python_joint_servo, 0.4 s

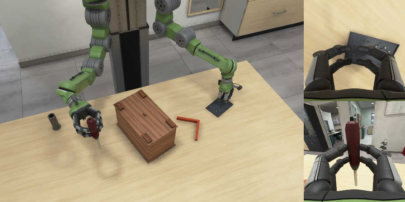R joints 31 6 59 54 82 -61 56, 728 -377 1145, 97 26 1, 26 -96 -5, 23, tips 19 -21 144, 18 18 144, -18 19 144, -18 -20 144. L joints 26 -8 87 11 28 -96 128, 525 421 790, 14 10 -99, 57 -82 0, 10, tips 18 13 131, 18 -13 131, -18 -13 131, -18 13 131. Torso joints 652. Base. Camera 1341 -361 1988, -61 23 -76, 34 94 0
right.servo_j([0.543, 0.099, 1.024, 0.950, 1.430, -1.070, 0.982])
right.gripper.move(0.023)
right.move_thumb(0.019, -0.021, 0.144)
right.move_index(0.018, 0.018, 0.144)
right.move_middle(-0.018, 0.019, 0.144)
right.move_ring(-0.018, -0.020, 0.144)
left.servo_j([0.453, -0.142, 1.517, 0.199, 0.481, -1.681, 2.240])
left.gripper.move(0.010)
left.move_thumb(0.018, 0.013, 0.131)
left.move_index(0.018, -0.013, 0.131)
left.move_middle(-0.018, -0.013, 0.131)
left.move_ring(-0.018, 0.013, 0.131)
torso.move(0.652)
base.move(0.000, 0.000, 0.000)

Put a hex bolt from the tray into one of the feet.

right.servo_j([0.543, 0.098, 1.025, 0.951, 1.429, -1.070, 0.983])
right.gripper.move(0.008)
right.move_thumb(0.018, -0.001, 0.136)
right.move_index(0.018, -0.011, 0.129)
right.move_middle(-0.017, -0.011, 0.129)
right.move_ring(-0.018, 0.010, 0.129)
left.servo_j([0.455, -0.136, 1.484, 0.201, 0.468, -1.649, 2.225])
